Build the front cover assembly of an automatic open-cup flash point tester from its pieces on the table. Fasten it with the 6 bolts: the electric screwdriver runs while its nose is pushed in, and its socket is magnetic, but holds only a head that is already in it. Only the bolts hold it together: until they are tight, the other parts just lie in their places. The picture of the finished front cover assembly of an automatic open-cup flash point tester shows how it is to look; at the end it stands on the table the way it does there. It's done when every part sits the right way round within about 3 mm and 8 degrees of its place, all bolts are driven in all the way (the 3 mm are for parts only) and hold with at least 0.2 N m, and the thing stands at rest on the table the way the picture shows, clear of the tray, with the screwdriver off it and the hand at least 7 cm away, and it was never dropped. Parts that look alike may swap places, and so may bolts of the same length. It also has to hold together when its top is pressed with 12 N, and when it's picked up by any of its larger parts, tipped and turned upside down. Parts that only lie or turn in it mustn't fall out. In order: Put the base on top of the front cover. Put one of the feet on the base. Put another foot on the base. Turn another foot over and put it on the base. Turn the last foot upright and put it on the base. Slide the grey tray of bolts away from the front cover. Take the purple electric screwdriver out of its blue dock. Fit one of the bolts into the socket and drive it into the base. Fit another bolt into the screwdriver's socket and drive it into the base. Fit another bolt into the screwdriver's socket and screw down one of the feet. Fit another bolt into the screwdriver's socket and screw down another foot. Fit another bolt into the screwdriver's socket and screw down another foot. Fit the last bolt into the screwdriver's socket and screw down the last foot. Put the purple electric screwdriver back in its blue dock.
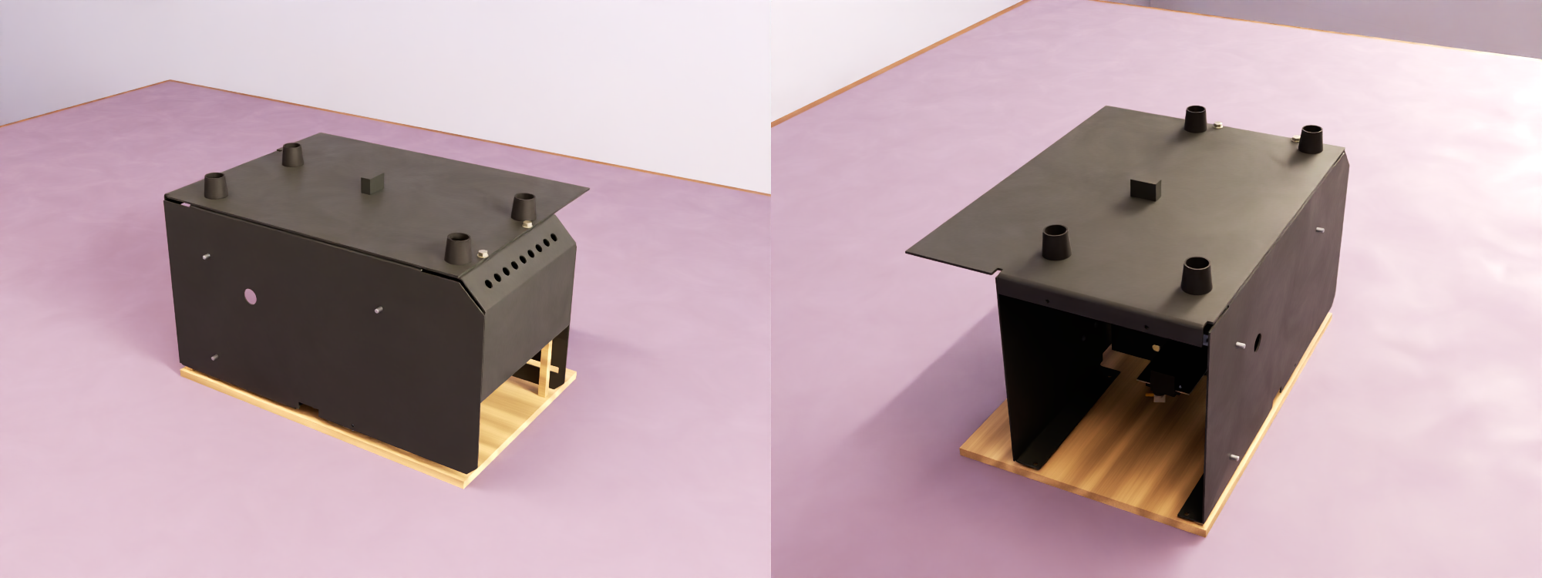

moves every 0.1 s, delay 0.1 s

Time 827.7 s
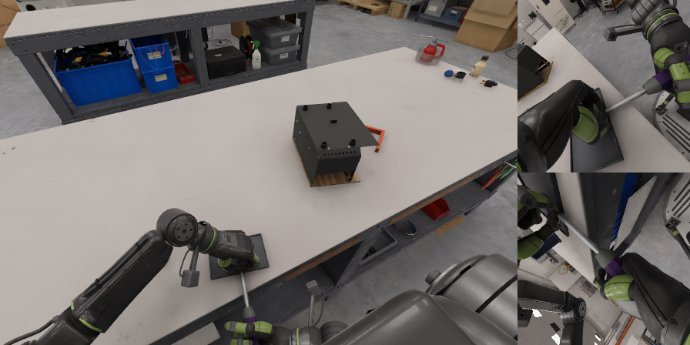C546 R480642274409460492459590517000t535564603i520539566m505537567r491532564l477535563e601606273 L488651311507599490403505478000t517457604i519446607m507456565r490457557l478459552e415611254 E474546

Lm500499498r500500499l500500499
Rr498510488
R498498503 Ll500499499
R499498501 Lm500500499r500499499
R500498499
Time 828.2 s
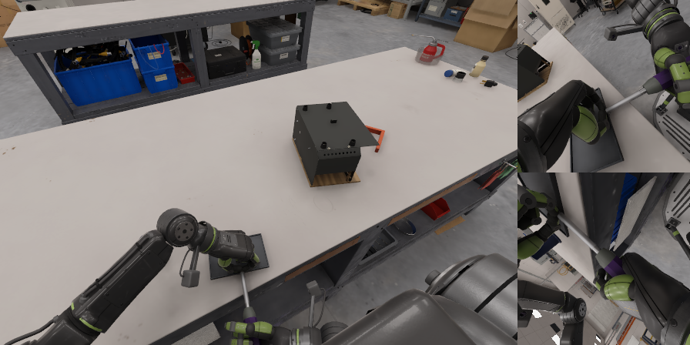C546 R481642273408460493460590517000t535564603i520539566m505537567r490532564l477535563e602606273 L488651311507599490403505478000t517457604i519446607m507455563r490457556l478458551e415611254 E474546

R500498498
R500499498
R500499498 L498503497
R500499497
hold
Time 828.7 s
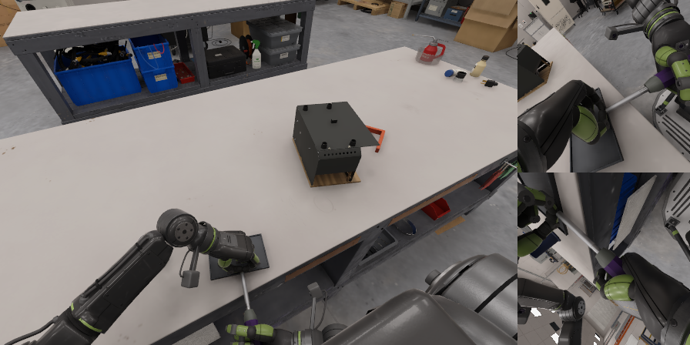C546 R481642272409460491459590517000t535564603i520539566m505537567r490532564l477535563e602606273 L488651310507599489402505478000t517457604i519446607m507455563r490457556l478458551e415611254 E474546

Li501505498
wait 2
Ri500508492
hold
R499499500
R499500501
Rr499511488 L498502498
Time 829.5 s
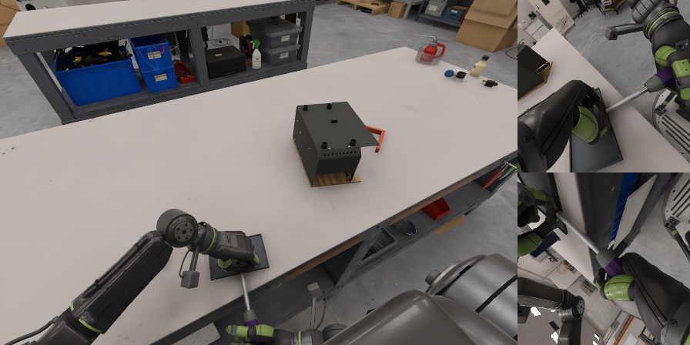C546 R481642272409460491459590517000t535564603i520539567m505537567r490532564l477535563e602605273 L488651310507599489402505478000t517457604i519446607m507455563r490457556l478458551e415611254 E474546

R499499501i501508491 L498501497
L499500497t500501501i500502499m500501503r500502502l501501502
L499499498t500507503i499496500m500501506r500504505l501503504
L499498498t500511504i499493500m500502509r500501506l501502507
L500496499t500511504i499492500m499501508r500501505
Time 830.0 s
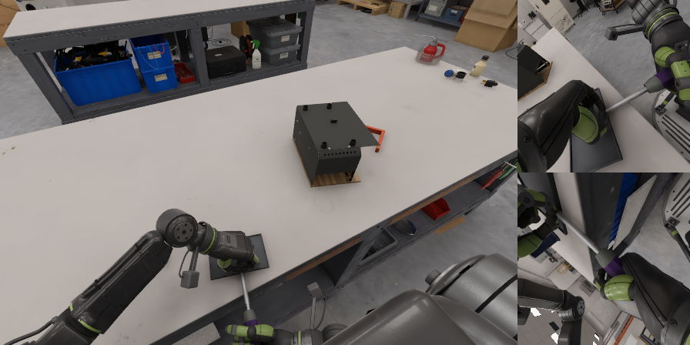C546 R481642272409460491459590517000t535564603i520539567m505537567r491532564l477535563e602605273 L488650310507599489402504478000t517458604i519445607m507456565r490459558l479459553e415611254 E474546

R500498500 L500490501t500507501l500500504
R500498498 L498485504t500502499m500500502r500500502
R500497494 L498485504i500500501m500499502r500500502
R500496490 L499487503i500501500r500500502l500500501
R500494489 Lr500500502
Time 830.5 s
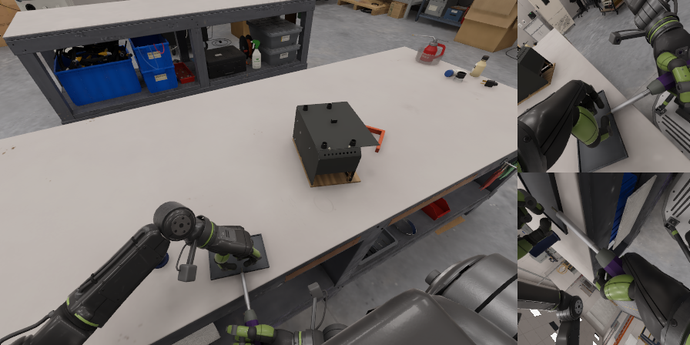C546 R482641271409460491459590517000t535564603i520539566m505537567r491532564l477535563e602605273 L487645311507599489402504478006t517468607i518437608m506457573r490459564l479461559e415609255 E474546

R501494491
R500496495l502505482 L500499499r500500501
hold
hold
hold
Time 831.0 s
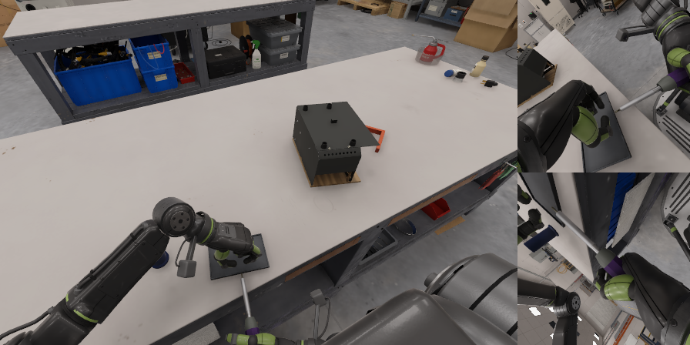C546 R482640268409460491459590517000t535564603i520539566m505537567r491532564l477535563e603605269 L487643312507599489402504478006t517468606i518438608m506456574r490460566l479461560e415608256 E474546

Rl501504482
hold
hold
hold
hold
Rl501504482
hold
hold
hold
hold
Ri501507491
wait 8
Ri500508491
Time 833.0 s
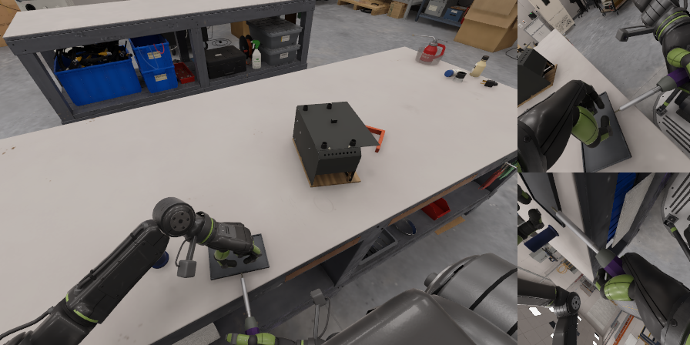C546 R482640268409460491459590517000t535564603i520539566m505537567r491532564l477535563e603605269 L487644312507599489402504478006t517468606i518438608m506456574r490460566l479461560e415608256 E474546

hold
hold
hold
hold
hold
hold
hold
hold
hold
hold
hold
hold
Rr498510488
hold
hold
hold
hold
hold
Ri501507491
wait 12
Rr499511489
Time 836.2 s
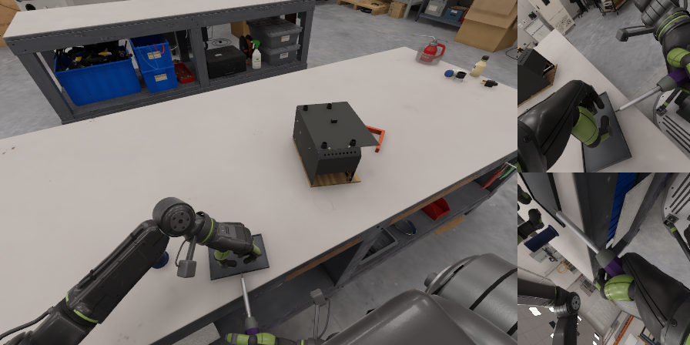C546 R482640268409460491459590517000t535564603i520539566m505537567r491532564l477535563e603605269 L487644312507599489402504478006t517468606i518438608m506456574r490460566l479461560e415608256 E474546

hold
hold
hold
hold
hold
hold
hold
hold
hold
Rr499510488
hold
hold
hold
Ri500508491
hold
Rr498510488
hold
hold
hold
hold
hold
Ri501508491
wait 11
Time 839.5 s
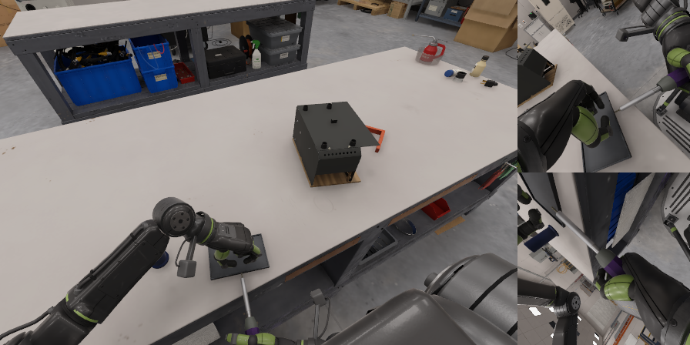C546 R482640268409460491459590517000t535564603i520539566m505537567r491532564l477535563e603605269 L487644312507599489402504478006t517468606i518438608m506456574r490460566l479461560e415608256 E474546

hold
hold
hold
Rr499511488
hold
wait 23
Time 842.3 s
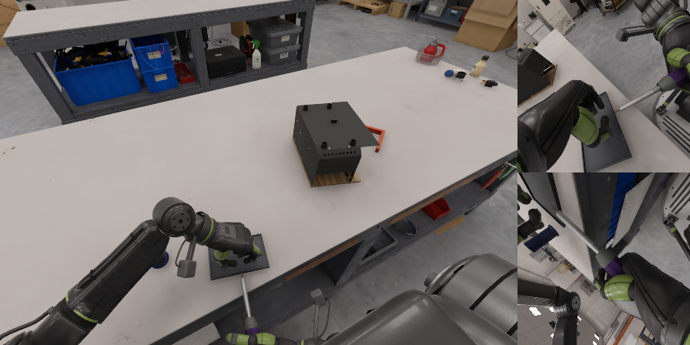C546 R482640268409460491459590517000t535564603i520539566m505537567r491532564l477535563e603605269 L487644312507599489402504478006t517468606i518438608m506456574r490460566l479461560e415608256 E474546

hold
hold
Rr498510488
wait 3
L494497498501499500500
L483493495502496501500
L471489493502493501500
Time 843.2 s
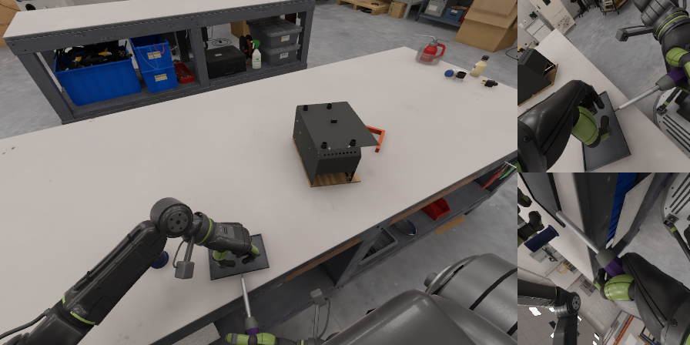C546 R482640268409460491459590517000t535564603i520539566m505537567r491532564l477535563e603605269 L486643311507599490403504477006t517468606i518438608m506456574r490460566l479461560e414608256 E474546

L461486491503491501500
R498496502499501501500 L455483490503490501500
R495491507498503504500 L453482489503490501500
R491485513496506507500 L452482489503489502500
R487479519494509510500 L452482489503489502500
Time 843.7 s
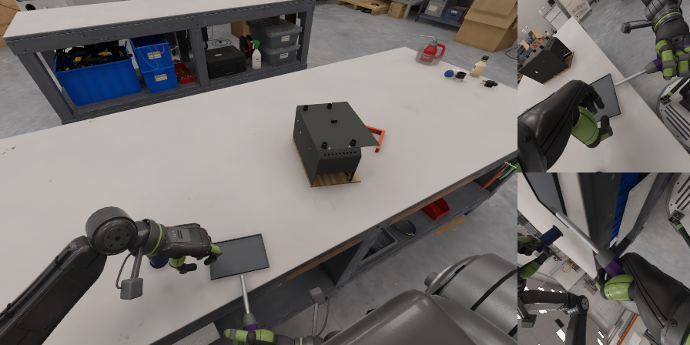C546 R480636271411454497454587516000t535564603i520539566m505537567r491532564l477535563e602606270 L460633306505600498409504458006t517468606i518438608m506456574r490460566l479461560e395605239 E474546

R485475523493510513500 L457484490503491501500
R485473525492510513500 L467488492503493501500
R486472526492510513500 L479492495501495501500
R490471529493510513500
R496470531493510513500 L499499500
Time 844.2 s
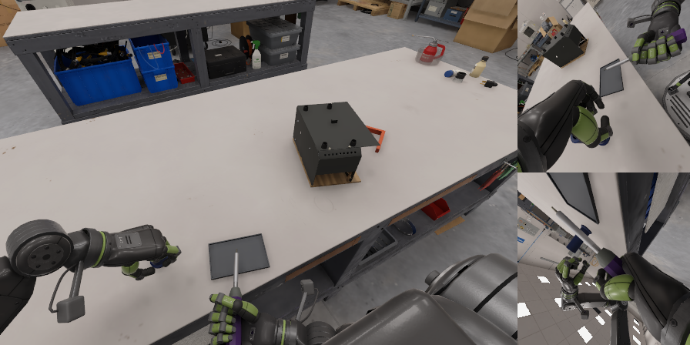C546 R474621287427434520436575515000t535564603i520539566m505537567r491532564l477535563e596613268 L445628303503600503415504448006t517468606i518438608m506456574r490460566l479461560e386600229 E474546

R502469533492511513500
R506469534492511513500e495506490
R510469533493511512500
R514470533494512511500
R518470533493512511500r499511488
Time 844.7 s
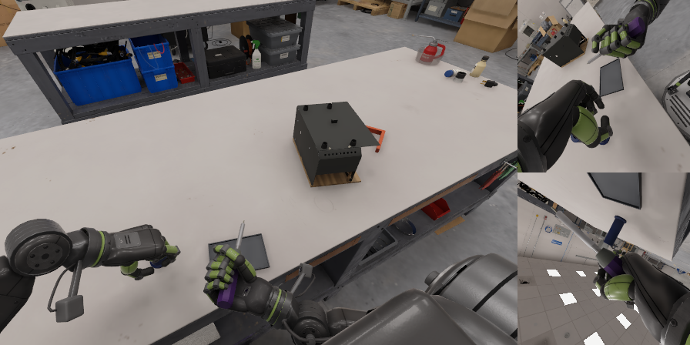C546 R479604306451424543423561520000t535564603i520539566m505537567r491532564l477535563e593616263 L445628303503600502415504448006t517468606i518438608m506456574r490460566l479461560e386600229 E474546

R519470533493511511500
R520470533494510511500
R521470534495510510500
R522471535494510510500
R523472536494510510500
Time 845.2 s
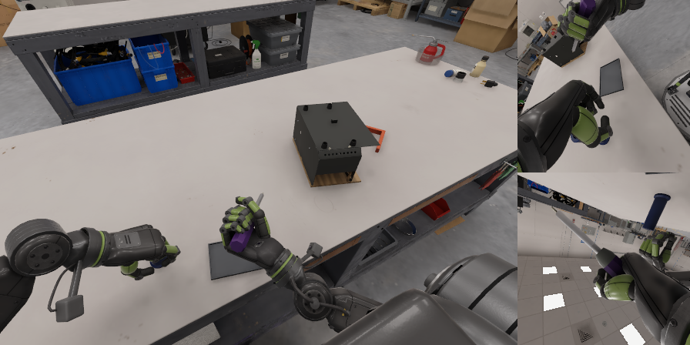C546 R491588326477422559417547530000t535564603i520539566m505537567r491532564l477535563e589619257 L445628303503600502415504448006t517468606i518438608m506456574r490460566l479461560e386600229 E474546

R523473537494510510500
R523475537494510510500
R523477538494510510500
R522479540493510510500
R522481541492510509500
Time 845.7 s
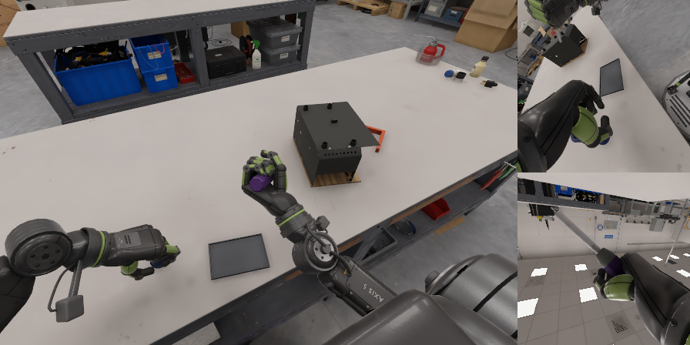C546 R505575348504428569416535541000t535564603i520539566m505537567r491532564l477535563e580624262 L445628303503600502415504448006t517468606i518438608m506456574r490460566l479461560e386600229 E474546

R522483542492509509500
R522484543490508509500
R522487543489508509500
R522490543489507508500
R523492543489507508500
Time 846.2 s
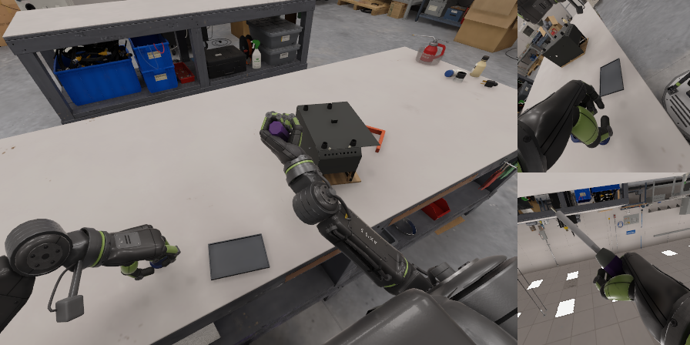C546 R517569370525442577417529548000t535564603i520539566m505537567r491532564l477535563e579621280 L445628303503600502415504448006t517468606i518438608m506456574r490460566l479461560e386600229 E474546

R523494543489507508500
R522495543489507508500
R521495543489507508500
R521495544489507508500
R521495544489507509500
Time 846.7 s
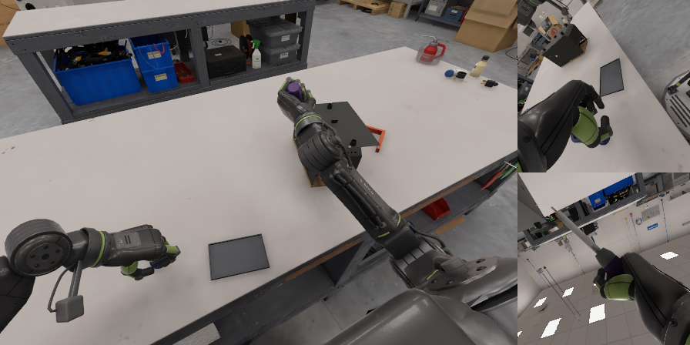C546 R531567397544465583420527554000t535564603i520539566m505537567r491532564l477535563e576612300 L445628303503600502415504448006t517468606i518438608m506456574r490460566l479461560e386600228 E474546

R522495545489507509500
R523495545489506508500
R523495545490506508500
R522496545490507508500
R521497546489507508500
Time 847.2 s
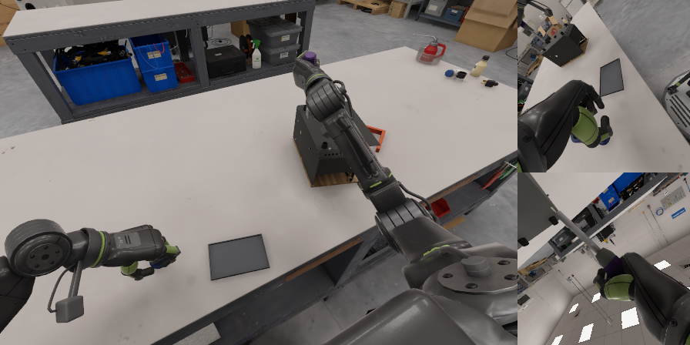C546 R543567420558487581423525559000t535564603i520539566m505537567r491532564l477535563e571603313 L445628302503600502415504448006t517468606i518438608m506456574r490460566l479461560e386600228 E474546

R520497546489506508500
R517497543490505508500
R509498539493504506500
R501501529496503503500
R497507515498501501500
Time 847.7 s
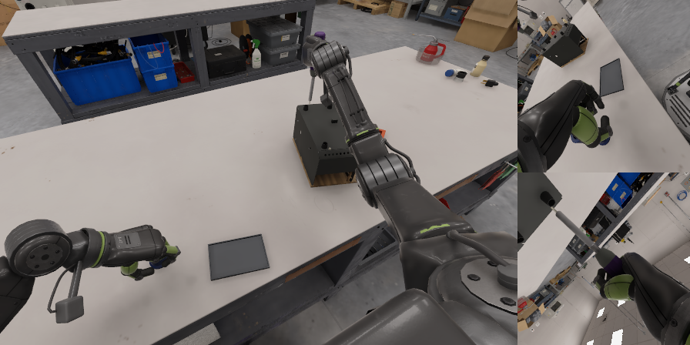C546 R552568445567509574427526563000t535564603i520539566m505537567r491532564l477535563e557584329 L445628302503600502415504448006t517468606i518438608m506456574r490460566l479461560e386600228 E474546

R497508504
R498504499r498511489
R499499498
R499498498500499501500
hold
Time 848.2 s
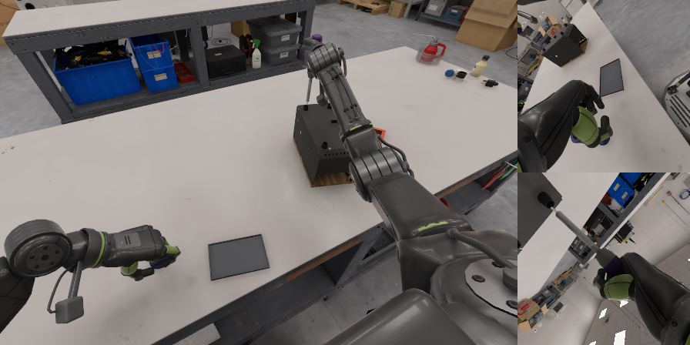C546 R551571446566509574426526563000t535564603i520539566m505537567r491532564l477535563e557584329 L445628302503600502415504448006t517468606i518438608m506456574r490460566l479461560e386600228 E474546

hold
hold
hold
Rm499509490
hold
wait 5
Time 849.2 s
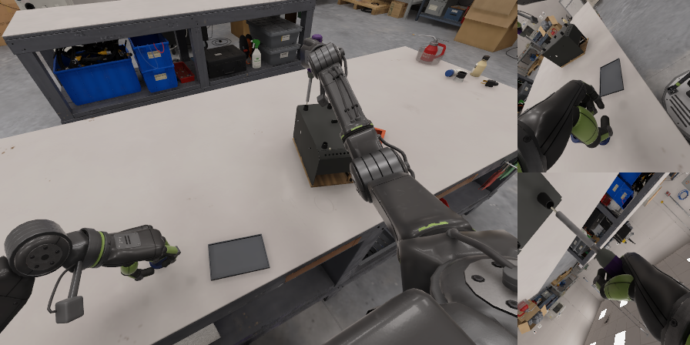C546 R551571446566510574426525563000t535564603i520539566m505537567r491532564l477535563e557584329 L445628302503600502415504448006t517468606i518438608m506456574r490460566l479461560e386600228 E474546

hold
Rr499510488
hold
hold
hold
Rm500509490
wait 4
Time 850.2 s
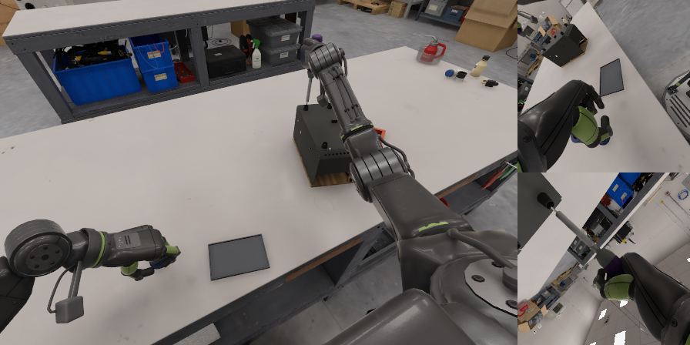C546 R551571446566510574426525563000t535564603i520539566m505537567r491532564l477535563e557584329 L445628302503600502415504448006t517468606i518438608m506456574r490460566l479461560e386600228 E474546

hold
hold
Rm500509491
Ri501508492
hold
Rr498511489
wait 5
Rm499509491
hold
hold
hold
Ri501508491
hold
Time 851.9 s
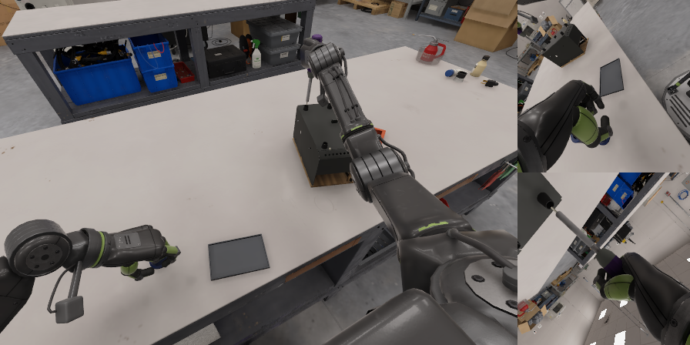C546 R551571446566510574426525563000t535564603i520539566m505537567r491532564l477535563e557584329 L445628302503600502415504448006t517468606i518438608m506456574r490460566l479461560e386600228 E474546

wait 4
Ri500508491m500509490
hold
hold
Rl502504482
hold
hold
Rr499510488
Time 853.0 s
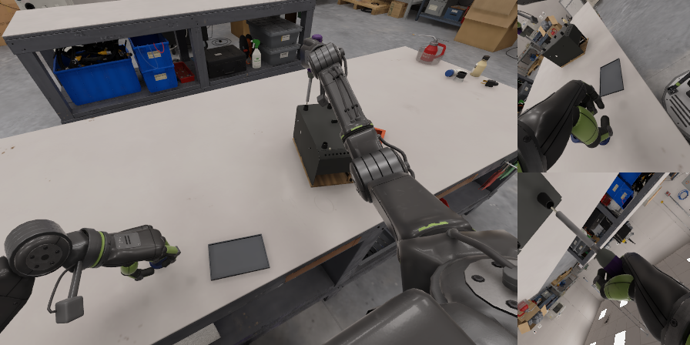C546 R551571446566510574426525563000t535564603i520539566m506537567r491532564l477535563e557584329 L445628302503600502415504448006t517468606i518438608m506456574r490460566l479461560e386600228 E474546

Rl500506482
Rl500506481
Rl500506482
Rl500506481
R499499499i501508491l501506482
R499500499l500506481
R499501498
R499502497
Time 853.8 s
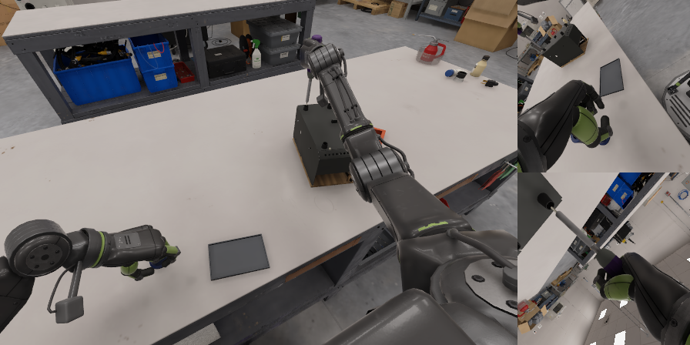C546 R551572447566510574426525563000t535564603i520539566m506537567r491532564l477535563e557584329 L445628302503600502415504448006t517468606i518438608m506456574r490460566l479461560e386600228 E474546

R499501498m499509491l501506482
R499501498
R499501498
hold
R500499498
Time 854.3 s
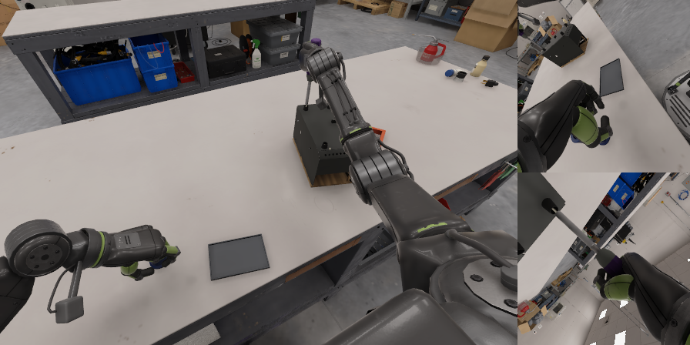C546 R551574446566510574426525563000t535564603i520539566m505537567r491532564l477535563e557585328 L445628302503600502415504448006t517468606i518438608m506456574r490460566l479461560e386600228 E474546

hold
R500499499
Rr498511489
R499499498
R499500498l501504482
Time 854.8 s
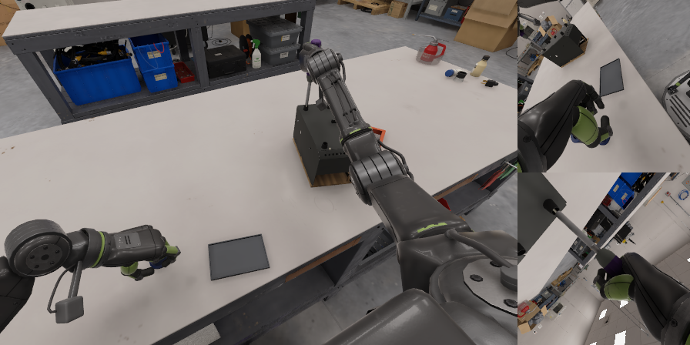C546 R551574447566510574426525563000t535564603i520539566m505537567r491532564l477535563e557585328 L445628302503600502415504448006t517468606i518438608m506456574r490460566l479461560e386600228 E474546

R500498498
hold
R499498499
R499497499
hold
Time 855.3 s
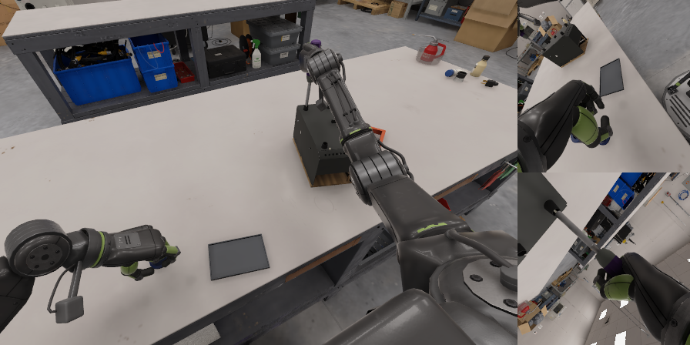C546 R551575447566510574426526562000t535564603i520539566m505537567r491532564l477535563e557585328 L445628302503600502415504448006t517468606i518438608m506456574r490460566l479461560e386600228 E474546

Rm500509491
hold
hold
hold
hold
Rr499511489
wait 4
R500497499
R500498499
R499499499
